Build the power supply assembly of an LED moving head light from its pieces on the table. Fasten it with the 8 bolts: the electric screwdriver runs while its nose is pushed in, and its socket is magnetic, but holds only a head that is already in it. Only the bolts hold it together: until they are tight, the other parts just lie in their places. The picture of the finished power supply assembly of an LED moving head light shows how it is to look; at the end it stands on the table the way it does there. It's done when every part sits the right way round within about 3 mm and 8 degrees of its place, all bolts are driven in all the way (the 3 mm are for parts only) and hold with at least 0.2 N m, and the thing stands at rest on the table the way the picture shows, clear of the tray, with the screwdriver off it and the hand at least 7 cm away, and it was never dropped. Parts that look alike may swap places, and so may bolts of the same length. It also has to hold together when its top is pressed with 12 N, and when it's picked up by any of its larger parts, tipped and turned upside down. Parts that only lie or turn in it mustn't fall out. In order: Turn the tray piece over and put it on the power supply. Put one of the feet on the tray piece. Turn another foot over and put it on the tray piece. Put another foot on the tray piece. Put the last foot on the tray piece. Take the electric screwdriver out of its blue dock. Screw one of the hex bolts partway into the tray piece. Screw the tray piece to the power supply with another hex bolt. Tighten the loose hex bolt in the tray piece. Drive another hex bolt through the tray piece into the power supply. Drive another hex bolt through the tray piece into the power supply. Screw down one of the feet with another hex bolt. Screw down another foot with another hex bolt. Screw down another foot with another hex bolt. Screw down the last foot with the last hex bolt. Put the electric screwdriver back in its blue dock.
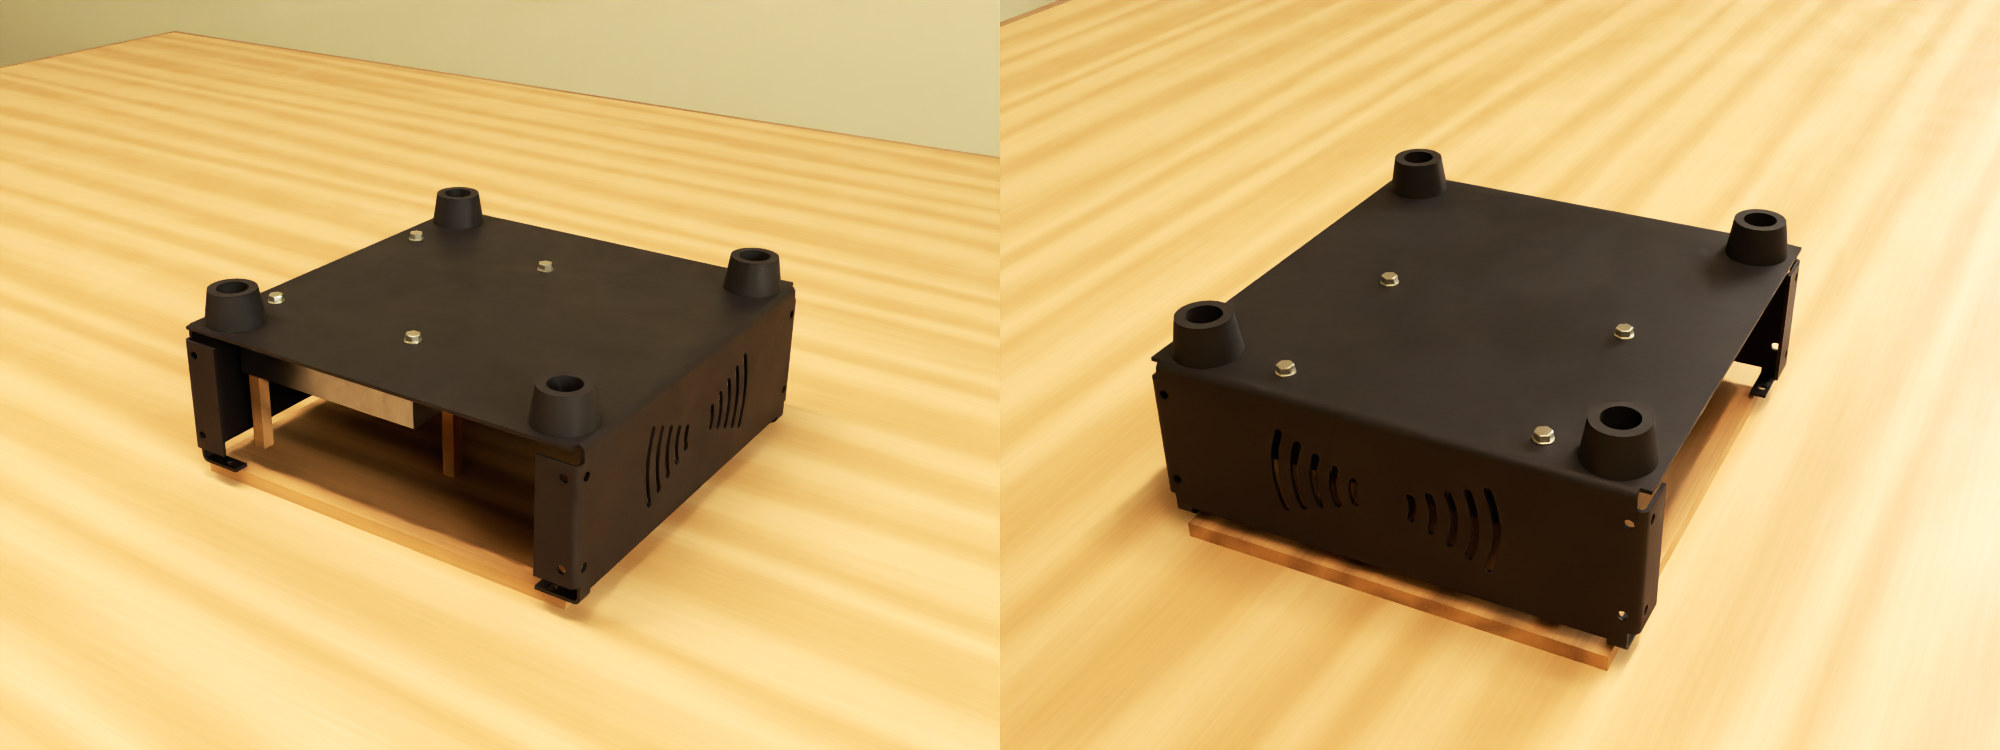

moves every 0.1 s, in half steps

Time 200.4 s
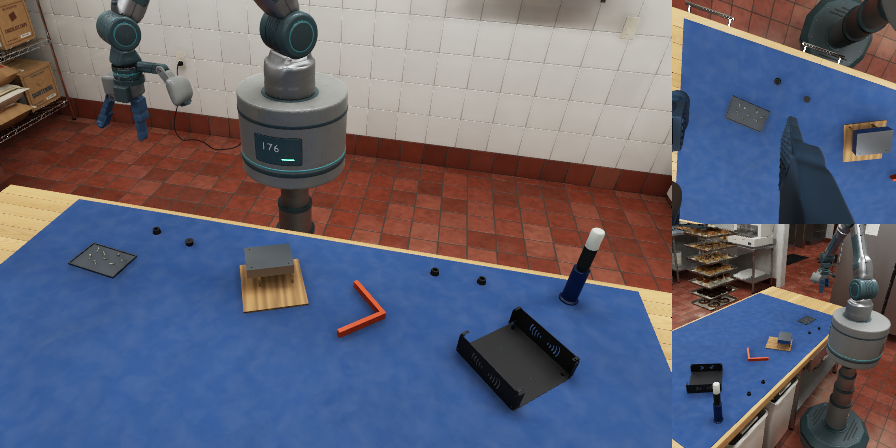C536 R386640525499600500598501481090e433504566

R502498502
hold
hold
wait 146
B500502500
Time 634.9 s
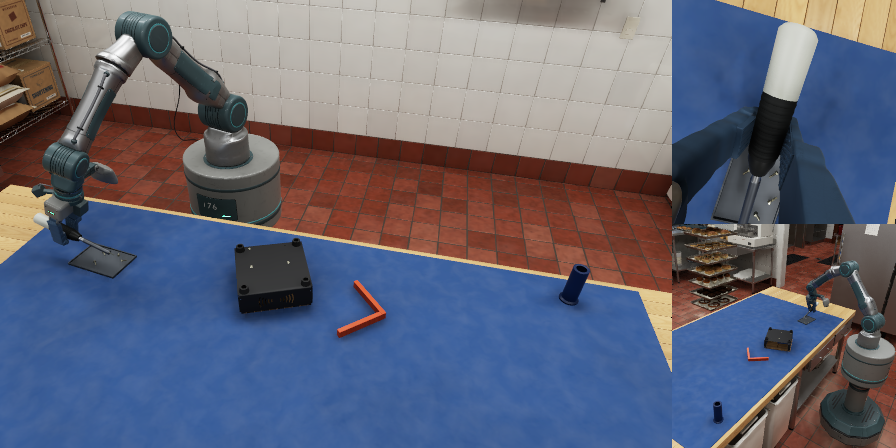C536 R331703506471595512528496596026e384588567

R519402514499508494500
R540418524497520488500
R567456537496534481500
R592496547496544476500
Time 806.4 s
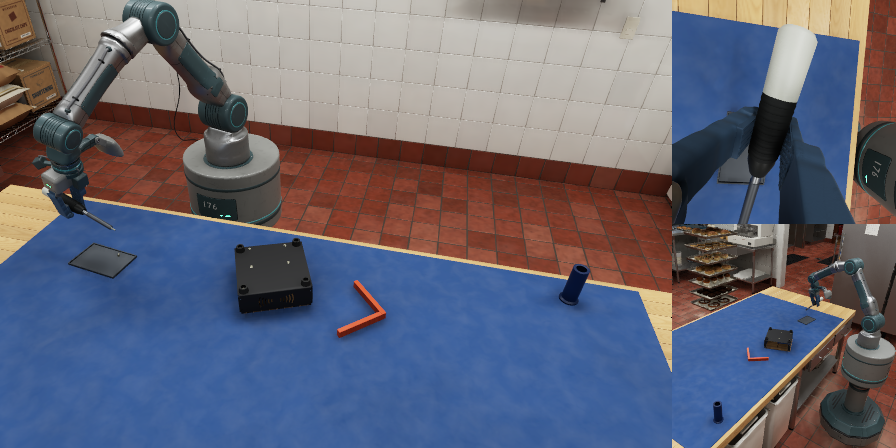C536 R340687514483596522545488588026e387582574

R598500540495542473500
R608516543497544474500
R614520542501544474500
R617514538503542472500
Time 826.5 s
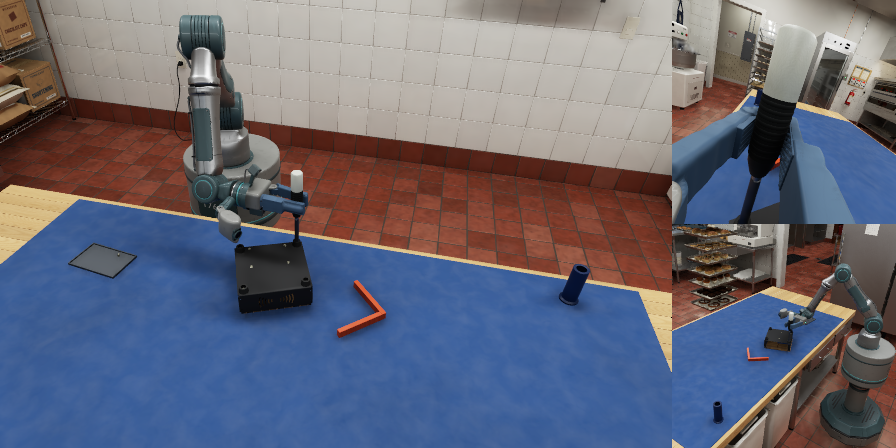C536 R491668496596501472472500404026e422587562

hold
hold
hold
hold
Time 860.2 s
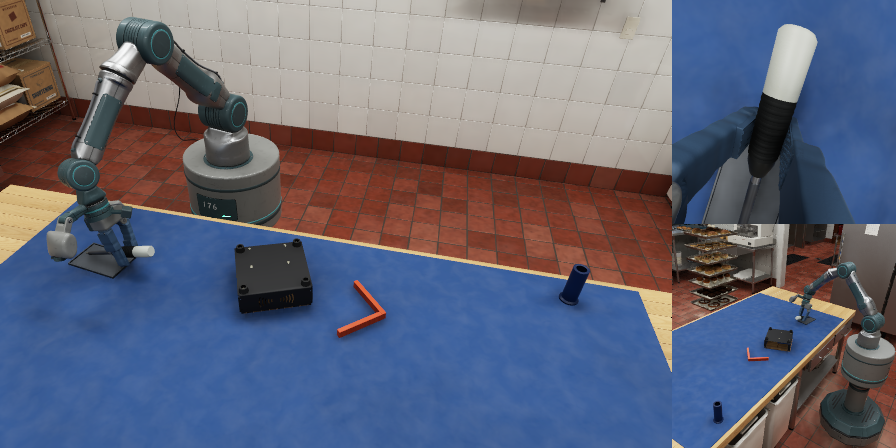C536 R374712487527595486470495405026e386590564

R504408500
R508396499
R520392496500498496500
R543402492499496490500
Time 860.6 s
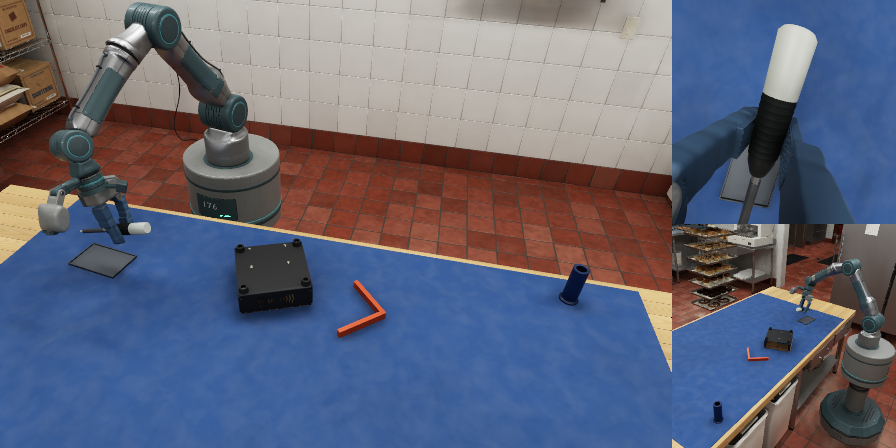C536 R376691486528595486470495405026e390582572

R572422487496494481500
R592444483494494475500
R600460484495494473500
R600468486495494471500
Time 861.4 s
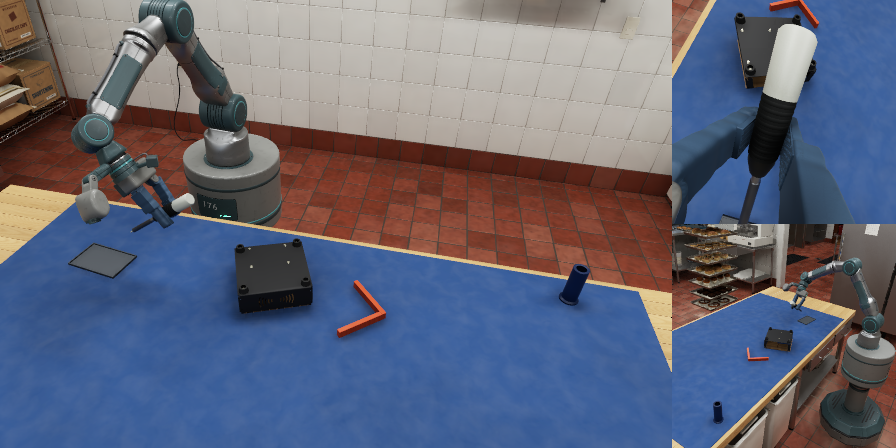C536 R414672479559579483476497403026e398580573

R590468487493496471500
R586470485495496471500
R586470485495498473500
R588472483495498473500
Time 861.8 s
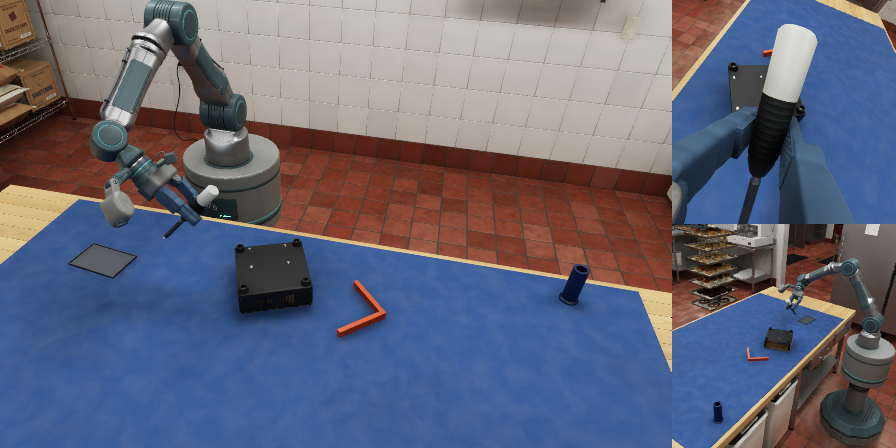C536 R431667476572567482478497402026e402581571

R588476483495498473500
R586480483495498473500
R584478482495500473500
R582478482495502473500
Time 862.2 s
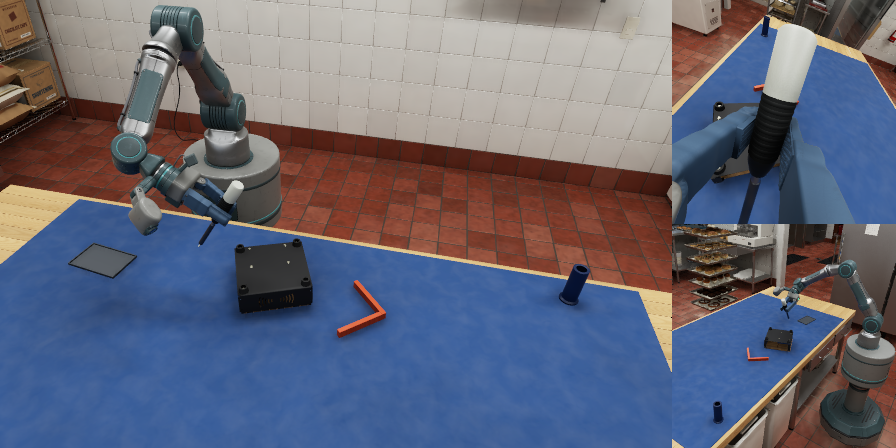C536 R450662472584551481479497402026e406583566

R580480480495502473500
R580480480494502475500
R580484480494502475500
R578484482494502475500
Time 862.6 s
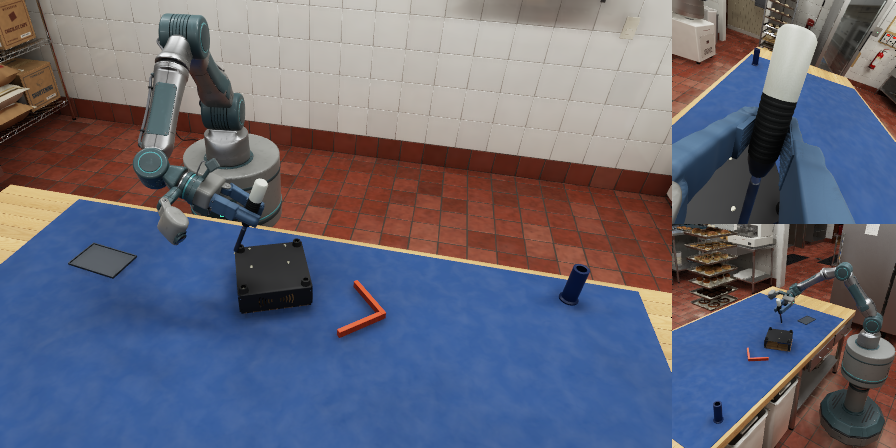C536 R470658467592533478478497402026e412587561

R576488482494504475500
R576488482494504475500
R576490482496506476500
R574492479496506476500
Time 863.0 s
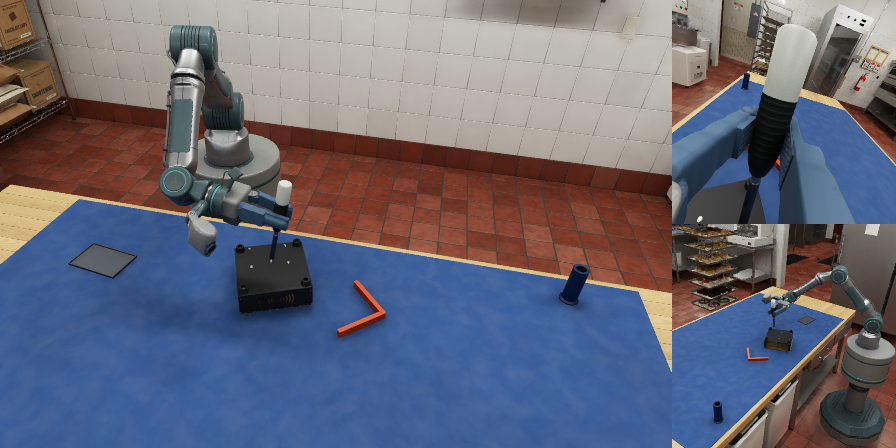C536 R487656462596515475475498403026e419592556

R572502481496506478500
R562514484498506482500
R541526490499504488500
R520526498499502494500
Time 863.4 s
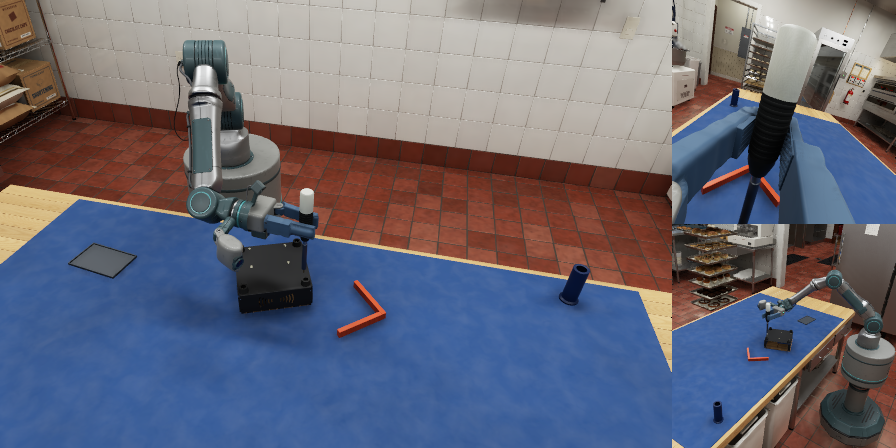C536 R500659459596502472472500404026e426599551

R504516500
hold
hold
hold
hold
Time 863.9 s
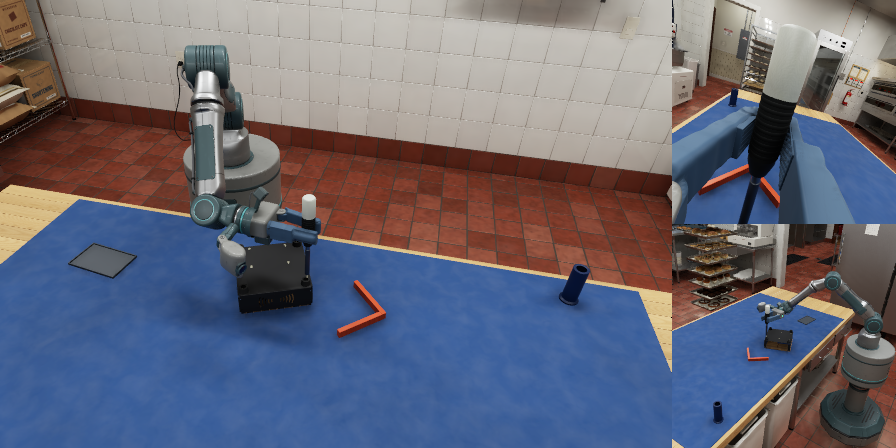C536 R501661458596501472472499404026e426601549

hold
hold
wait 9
R498498504
R495500506
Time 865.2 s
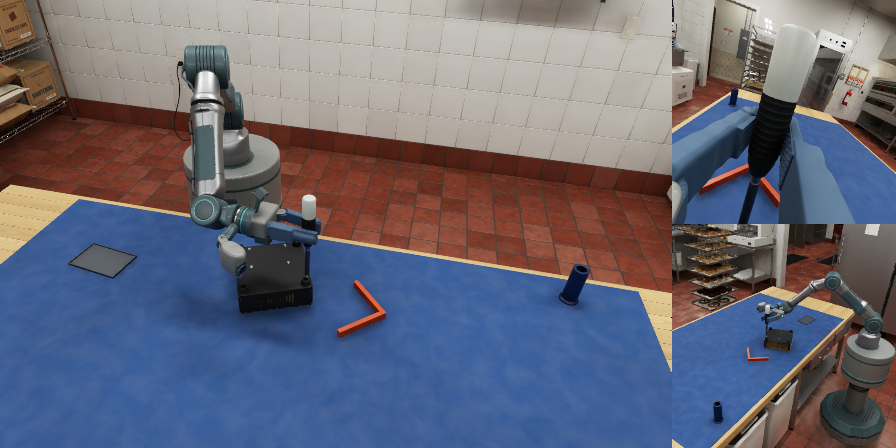C536 R501662459596501472472499404026e426601549

R495504506
R495504506
R497504506
R497504506
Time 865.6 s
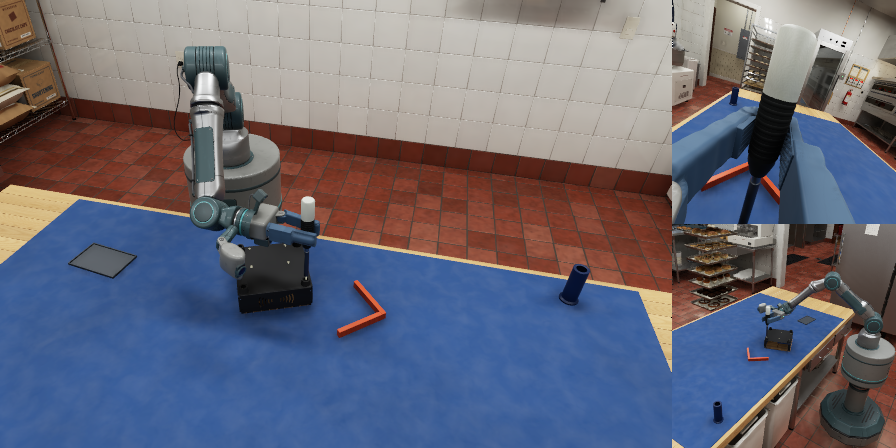C536 R500663459596501472472499404026e426601549

R500504504
R500504504
R500502504
R498500504
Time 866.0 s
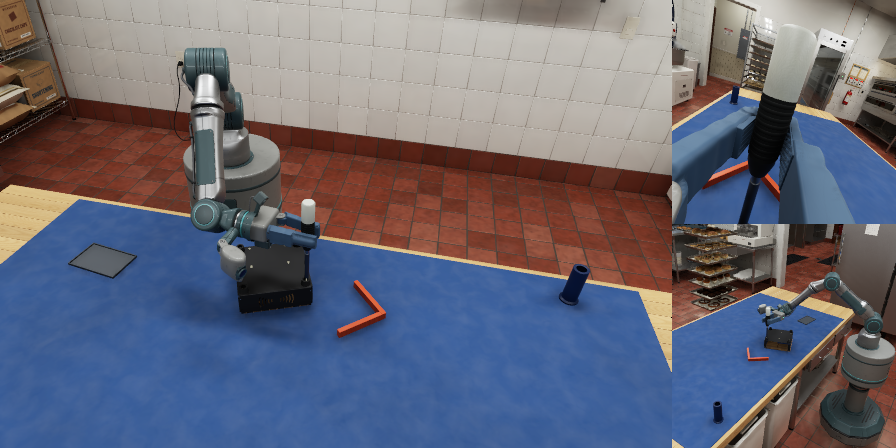C536 R500665459596501472472499404026e426602548

R498498504
hold
R500498504
hold
R500498502
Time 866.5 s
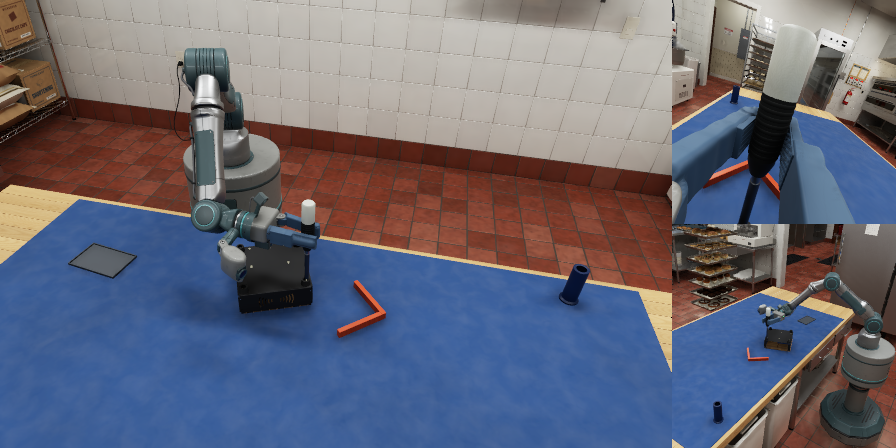C536 R501666460596501472472499404026e426602548

R498498502
R498500502
R498496502
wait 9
R498494502
R498492502
R498492500
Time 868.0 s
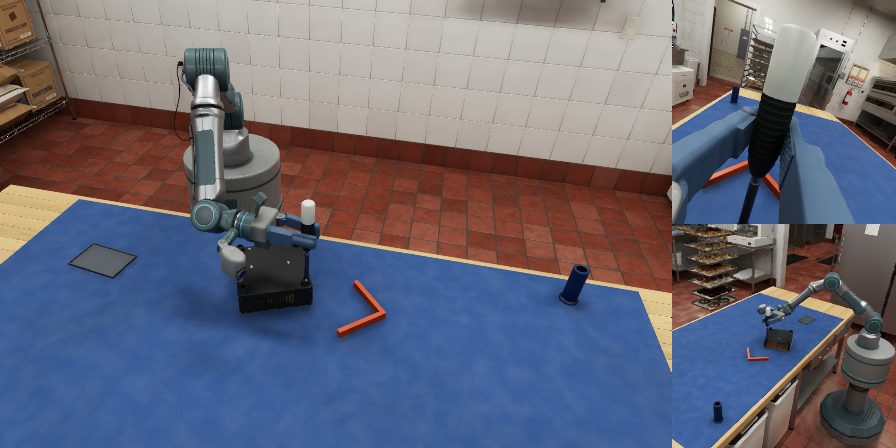C536 R500665459596501472472499404026e426602548

R496494500
hold
R498498502
hold
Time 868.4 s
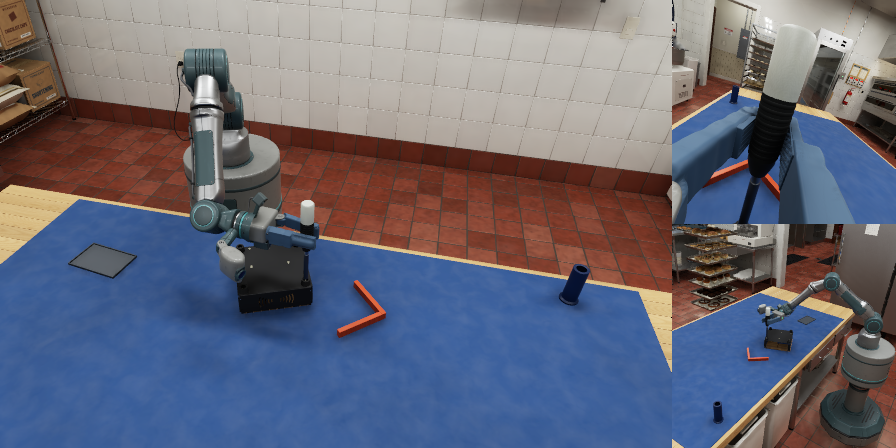C536 R500665459596501472472499404026e426602548

R500498502
R498498502
R498500502
hold
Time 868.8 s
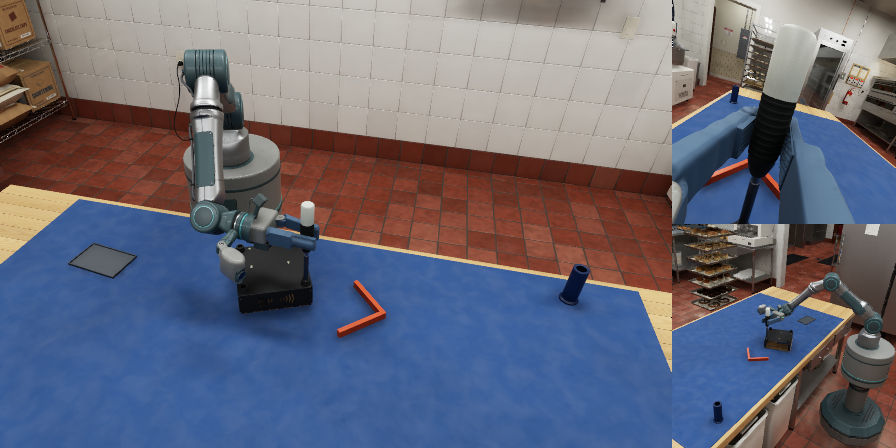C536 R500666459596501472472499404026e426603548

hold
hold
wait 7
R498498502
hold
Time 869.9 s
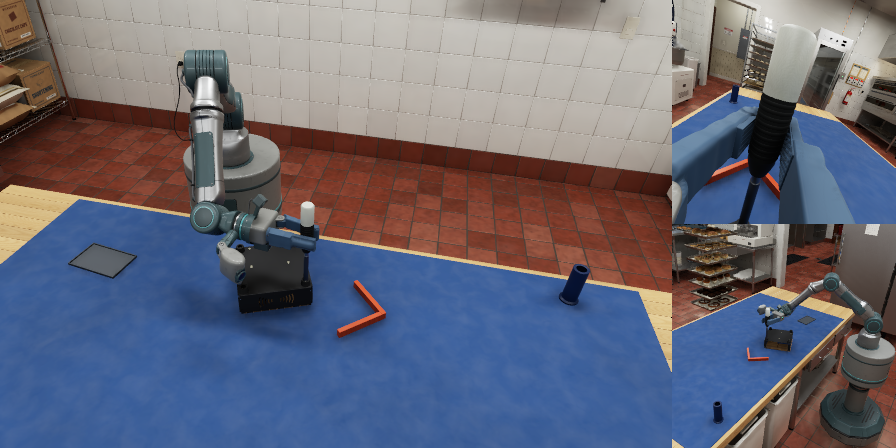C536 R500666459596501472472499404026e426603548

R498498502
hold
R498498502
R500498502
hold
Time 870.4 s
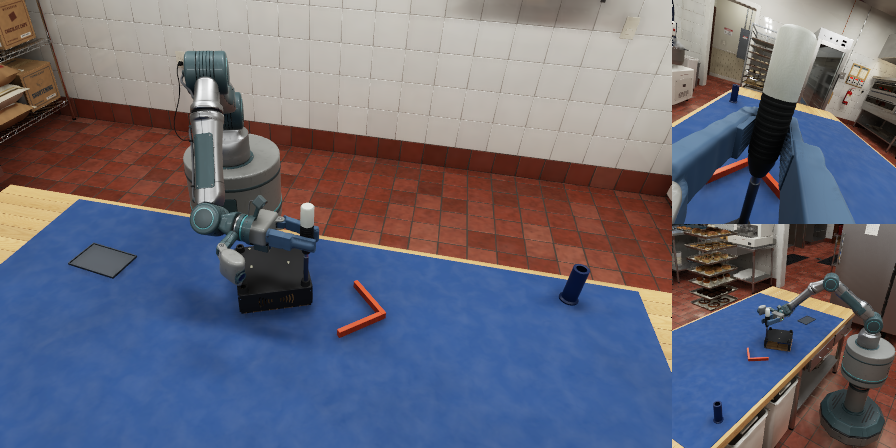C536 R500667459596501472472499404026e426603547

R502496504
hold
R500498504
R497498506
hold
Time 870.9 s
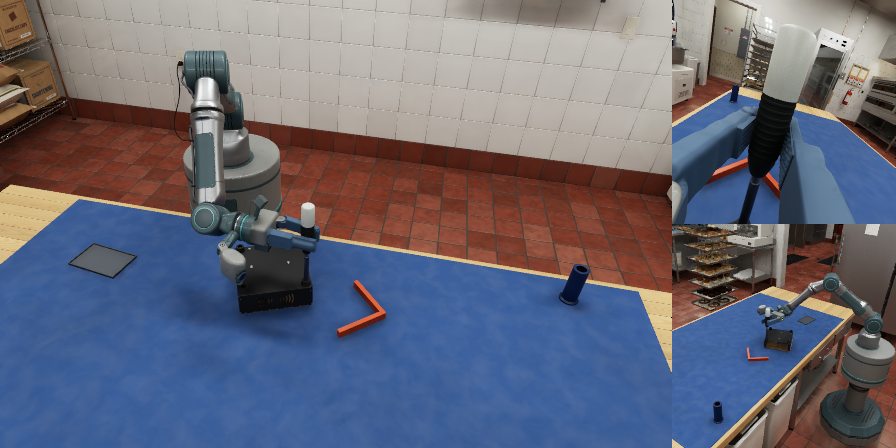C536 R500667459596501472472499404026e426603547

R496498504
R496496502
R496496500
hold
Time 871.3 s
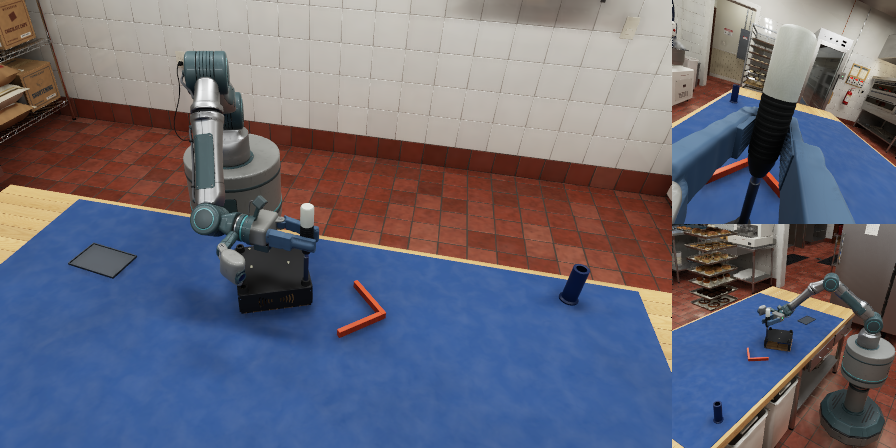C536 R500667459596501472472500404026e426604547

R498496500
R500498500
R502496502
hold
